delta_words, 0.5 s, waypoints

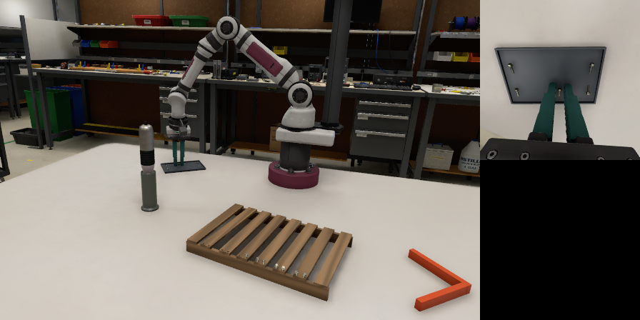R -212 412 1219, -3 99 12, -97 0 -26, 12. Camera 428, 1 31 95, 100 -3 0

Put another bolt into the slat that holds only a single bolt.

R right 0 tipaway 0 close 6
